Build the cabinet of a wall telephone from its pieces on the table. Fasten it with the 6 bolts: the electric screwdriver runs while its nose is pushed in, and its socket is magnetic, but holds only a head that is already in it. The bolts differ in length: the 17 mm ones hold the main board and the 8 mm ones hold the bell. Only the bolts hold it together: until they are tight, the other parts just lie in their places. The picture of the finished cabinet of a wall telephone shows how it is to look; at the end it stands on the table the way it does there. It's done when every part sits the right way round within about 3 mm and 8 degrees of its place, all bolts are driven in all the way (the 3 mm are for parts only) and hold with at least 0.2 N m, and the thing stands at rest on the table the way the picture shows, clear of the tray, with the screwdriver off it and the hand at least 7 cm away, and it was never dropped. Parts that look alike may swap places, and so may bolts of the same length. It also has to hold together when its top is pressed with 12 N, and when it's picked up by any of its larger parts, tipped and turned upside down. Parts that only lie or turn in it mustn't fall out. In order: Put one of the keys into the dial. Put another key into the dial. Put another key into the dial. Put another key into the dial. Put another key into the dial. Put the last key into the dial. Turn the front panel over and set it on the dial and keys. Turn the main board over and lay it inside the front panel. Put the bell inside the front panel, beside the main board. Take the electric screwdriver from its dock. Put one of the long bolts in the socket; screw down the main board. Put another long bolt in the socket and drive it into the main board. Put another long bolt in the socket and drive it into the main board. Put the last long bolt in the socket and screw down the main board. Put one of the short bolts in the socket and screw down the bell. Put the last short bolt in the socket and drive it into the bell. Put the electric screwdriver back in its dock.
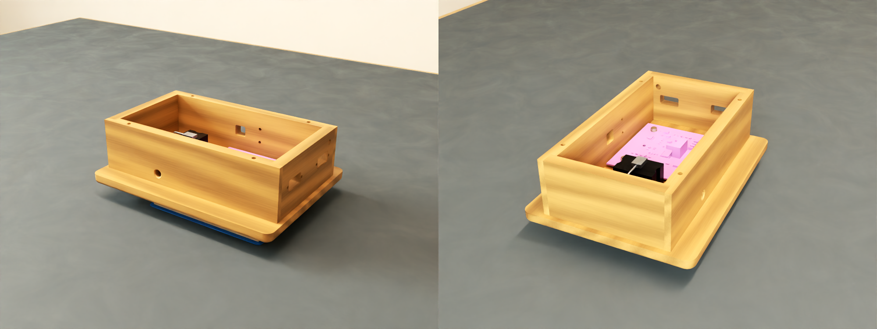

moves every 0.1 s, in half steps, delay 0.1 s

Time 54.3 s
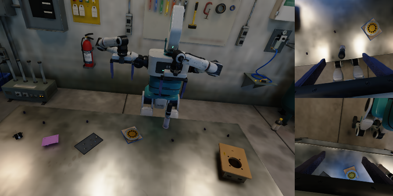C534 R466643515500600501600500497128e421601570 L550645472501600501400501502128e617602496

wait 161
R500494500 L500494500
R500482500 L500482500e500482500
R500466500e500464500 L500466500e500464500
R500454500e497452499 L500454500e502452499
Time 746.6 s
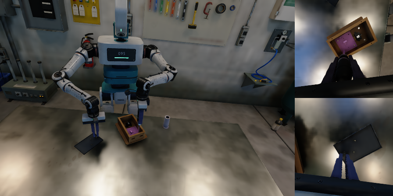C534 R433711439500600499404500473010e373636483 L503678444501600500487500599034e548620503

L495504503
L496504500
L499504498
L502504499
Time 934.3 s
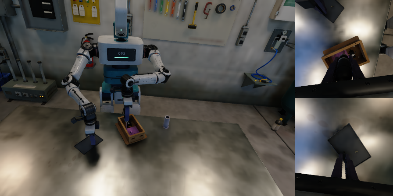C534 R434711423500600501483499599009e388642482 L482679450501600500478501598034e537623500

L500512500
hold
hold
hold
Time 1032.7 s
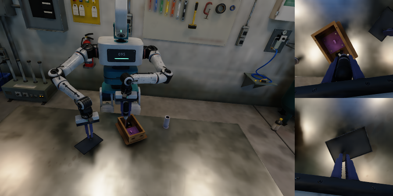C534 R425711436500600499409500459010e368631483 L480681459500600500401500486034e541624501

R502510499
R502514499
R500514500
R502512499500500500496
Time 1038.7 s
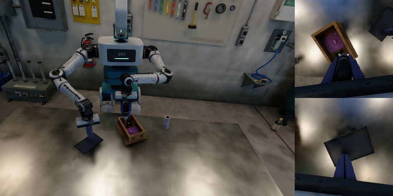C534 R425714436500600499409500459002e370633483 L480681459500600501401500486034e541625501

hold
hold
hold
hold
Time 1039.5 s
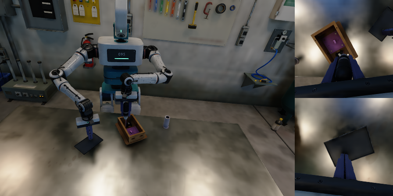C534 R425714436500600499409500459002e370633483 L480681459500600501401500486034e541624501

hold
hold
hold
hold
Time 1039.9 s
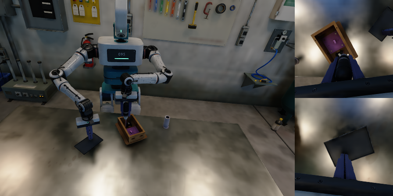C534 R425714436500600499409500459002e370633483 L480681459500600501401500486034e541625501

hold
hold
hold
hold
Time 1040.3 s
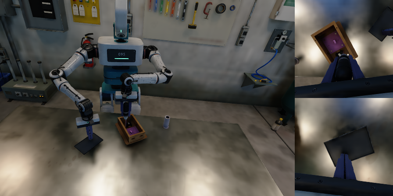C534 R425714436500600499409500459002e370633483 L480681459500600501401500486034e541624501

hold
hold
hold
hold
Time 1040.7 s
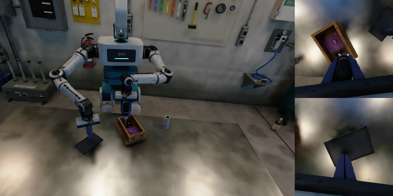C534 R425714436500600499409500459002e370633483 L480681459500600501401500486034e541624501

hold
hold
hold
hold
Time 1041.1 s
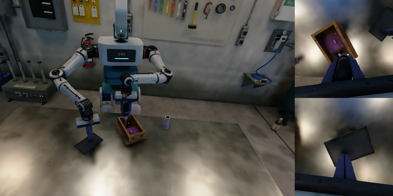C534 R425714436500600499409500459002e370633483 L480681459500600501401500486034e541624501

hold
hold
hold
hold
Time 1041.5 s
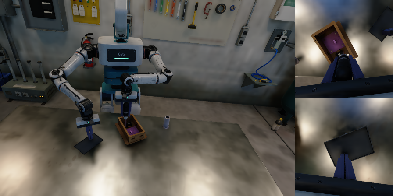C534 R425714436500600499409500459002e370633483 L480681459500600501401500486034e541624501

hold
hold
hold
hold
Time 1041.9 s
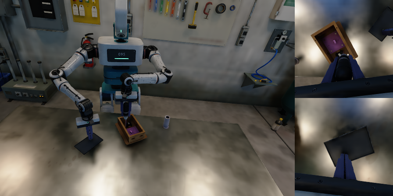C534 R425714436500600499409500459002e370633483 L480681459500600501401500486034e541624501

hold
hold
hold
hold
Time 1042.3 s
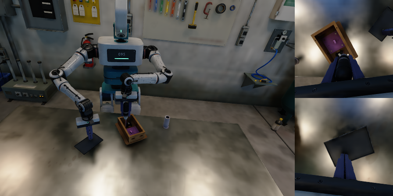C534 R425714436500600499409500459002e370633483 L480681459500600501401500486034e541624501

hold
hold
hold
hold
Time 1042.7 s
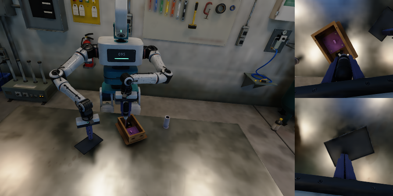C534 R425714436500600499409500459002e370633483 L480681459500600501401500486034e541624501

hold
hold
R502490499499498498500 L500506500
R506470501495494496500 L500484500
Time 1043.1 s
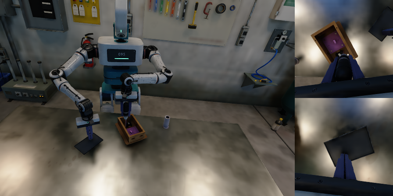C534 R425714436500600499409500459002e370633483 L480681459500600501401500486034e541624501

R515456505484484489500 L500454500
R525452513469472482500 L498424501e501456494
R533454522461464475500 L492406495501500509500e507434496
R535456525458462475500 L481408481501498523500
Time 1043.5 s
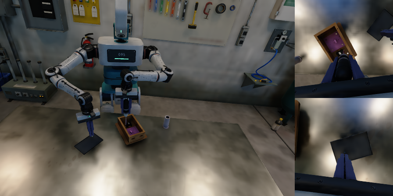C534 R428706437508599487415500448002e361630487 L480672459500600501401500486034e541620500

R537456524456462476500 L472422468501498535500
R537456524455462479500 L465442460501498542500
R537450524454464480500 L459454458500496545500
R538448526454466480500 L456462461500496545500e507516503
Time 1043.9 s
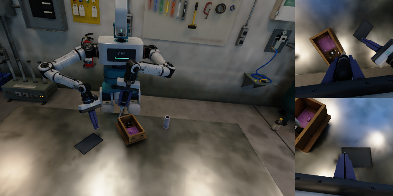C534 R437695442535584458435490425002e344628500 L473654452472596502405473485034e543615501

R534454523458470482500 L460478471500496538500
R525464517465478487500 L468500483500498522500
R516476511479486492500 L477512493499498510500
R506492506491494496500 L488510500
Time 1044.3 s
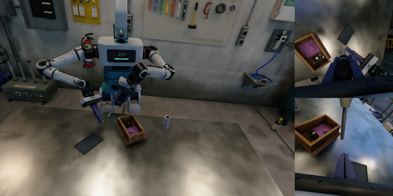C534 R443686447552566446447474419002e338629507 L465651447452587502414453483034e543618501

L498500501500500500500
hold
L500498500
hold
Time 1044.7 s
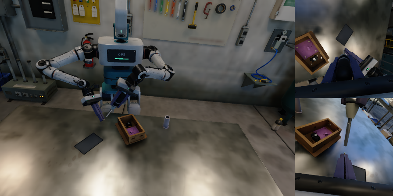C534 R444685447555563444449472419002e337630508 L464652447451587502414452482034e542619501

R500500500
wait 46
R501496502
R507488503
R510482505
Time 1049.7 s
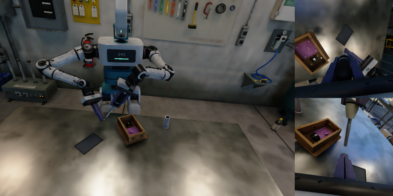C534 R444685447554563444449472419002e337630508 L464652447451587502414452482034e542619501

R512482504
R511482502
R507486500
R504488500
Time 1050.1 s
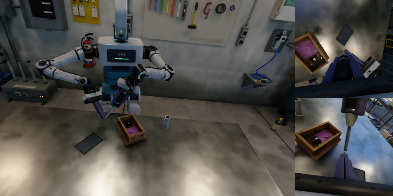C534 R447681448554563444449472419002e338629506 L464652447451587502414452482034e542619501

R503492498
R503496498
R502498499
R500496500
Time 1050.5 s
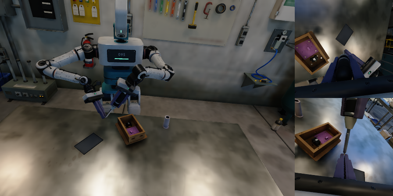C534 R447679448554563444449472419002e339629505 L464652447451587502414452482034e542619501

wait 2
R502498499
hold
R503498501
hold
R502500503
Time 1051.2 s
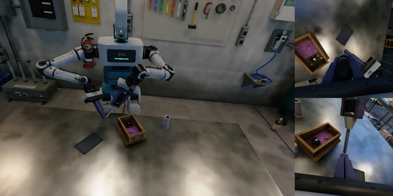C534 R447679448554563444449472419002e339629505 L464652447451587502414452482034e542619501

hold
R500498504
R499496503
R502496499 L500500500
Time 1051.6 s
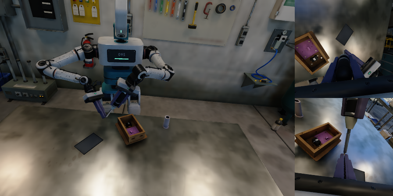C534 R447679448554563444449472419002e339629505 L464652447451587502414452482034e542619501

R501496497
R501496497
hold
hold
hold
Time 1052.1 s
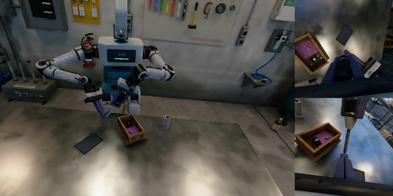C534 R447679448554563444449472419002e339629505 L464652447450587502414452482034e542619501

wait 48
R500500500
hold
R500502500
R500500500
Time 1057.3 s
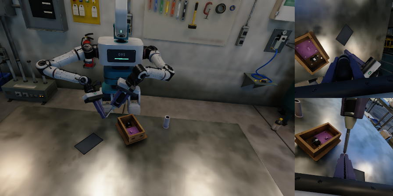C534 R447679448554563444449472419002e339629505 L464652447451587502414452482034e542619501

hold
R502496499
hold
R503498498
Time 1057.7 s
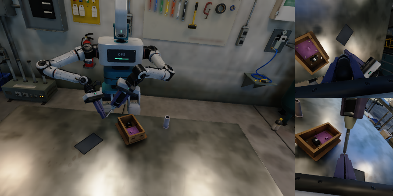C534 R447679448554563444449472419002e339629505 L464652447451587502414452482034e542619501

R504498500
hold
hold
R501496502
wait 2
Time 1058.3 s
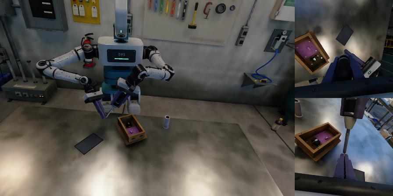C534 R448679447554563444449472419002e340629505 L464652447451587502414452482034e542619501

hold
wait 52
R502498503
hold
R500498504
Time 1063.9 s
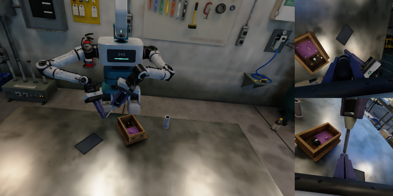C534 R448679448554563444449472419002e339629505 L464652447451587502414452482034e542619501

hold
R499498503
hold
R500498500
R502498499
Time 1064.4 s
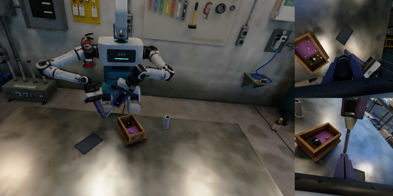C534 R448679448554563444449472419002e339629505 L464652447450587503414452482034e542619501

hold
hold
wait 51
L500500500498500501500
L499500498493510500500
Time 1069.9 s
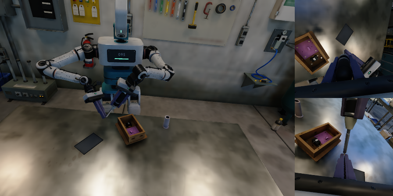C534 R448679448554563444449472419002e339629505 L464652447450587502414451482034e542619501

R501496502 L499502498486522500500
L497502499481528500500
L499500498481530500500
L501498497481532500500
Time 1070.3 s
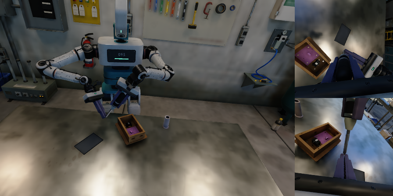C534 R448679448554563444449472419002e339629505 L464652447450587502413450502034e542619501

L501500497478534500500
L502500499478534500490
R500502500 L500498500479532501490
L500496500481532500490e503494501
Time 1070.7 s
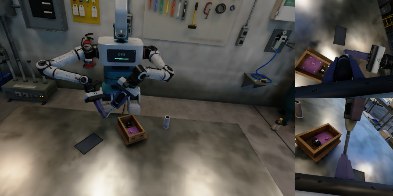C534 R448679448554563444449472419000e339629505 L464653446451587502419453535034e542620501

R500500500 L500498500504494500500
hold
hold
hold
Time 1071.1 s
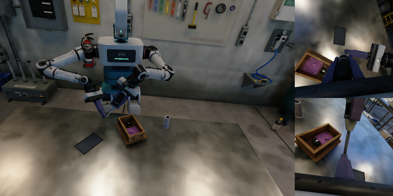C534 R448679448554563444449472419000e339629505 L464653446451587502418453532034e542619501

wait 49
R499498503
hold
R495498503
R492498505500500500514
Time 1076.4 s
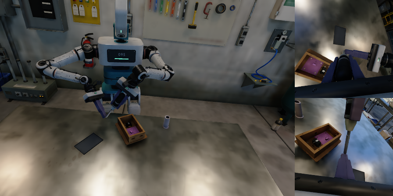C534 R448678448554563444449472419000e339629505 L464653446451587502418453532034e542619501

R488500508500500500510
R487500509
R488500508
hold
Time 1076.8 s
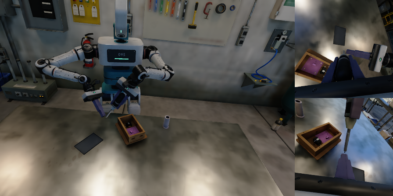C534 R445678450554563444449472419006e337628507 L464653446451587502418453532034e542619501

hold
hold
hold
hold
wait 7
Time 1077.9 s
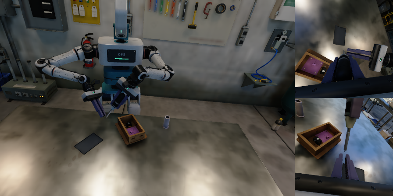C534 R445678450554563444449472419010e337627508 L464653446451587502418453532034e542619501

hold
hold
hold
hold
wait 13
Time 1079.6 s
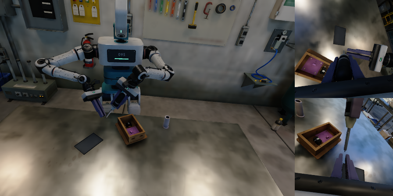C534 R445678450554563444449472419010e337627508 L464653446451587502418453532034e542619501

hold
hold
hold
hold
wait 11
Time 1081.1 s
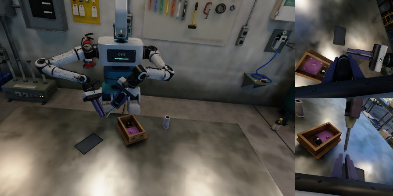C534 R445678450554563444449472419010e337627508 L464653446451587502418453532034e542619501

hold
hold
hold
hold
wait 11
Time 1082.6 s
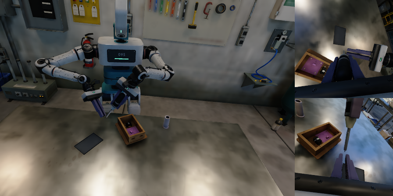C534 R445678450554563444449472419010e337627508 L464653446451587502418453532034e542619501

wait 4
R500500500500500500540 L501498502
R498498501508510495540 L514502510500498493500
R495494503520524487540 L530508521500498481500
R493490504530534481538 L548512534499498472500
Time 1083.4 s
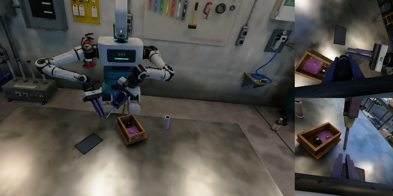C534 R445678450554563444446475420022e337627508 L465653447453588502416455531034e543619501

R492492505535540477500 L561516547500498467500
R490492504538544478500 L568518551501498461500
R490494504538544478500 L568518551503498460500
R490492504537546476500 L561526547501498464500e519478507
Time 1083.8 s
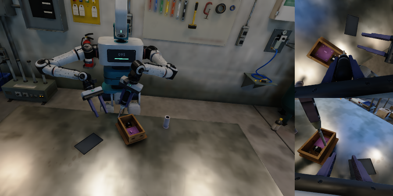C534 R443676451548569446423504436061e338628506 L477657456476597500407477530034e548616503

R490490506537546476500 L554540539501498468500e521480510
R490490506535546477500e506500491 L538544530501498480500
R492492505535548477500 L521542518501498490500e509510504
R493492507536548479500e510508486 L509540506501500494500
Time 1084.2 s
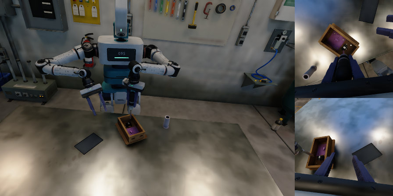C534 R441674452543575450410533471060e339627505 L489665465498600500404498528034e552614505

R492484505533550481500 L502524496
R489488505531550482500 L499518498
R490496506533550481500 L500514500
R490492504531552482500 L499504498
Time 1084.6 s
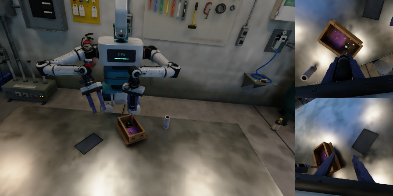C534 R439672454537582456416549522060e342629502 L490672465501600500404501528034e553615505

R492490505530554483500 L500500500
R492488505530554483500
R492488505528554484500
R492488505526554486500
